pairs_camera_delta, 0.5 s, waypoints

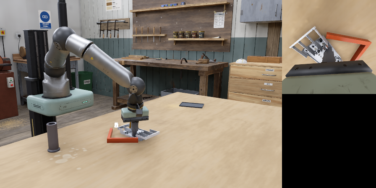R -30 176 1109, -4 93 37, -96 7 -28, 0. Base. Camera 430, 0 -98 -22

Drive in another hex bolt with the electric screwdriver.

position x=+1 y=-13 z=-8 rotation rx=+8.0 ry=-0.8 rz=+2.8 | base forward=+0 left=+0 turn_left=+0.0
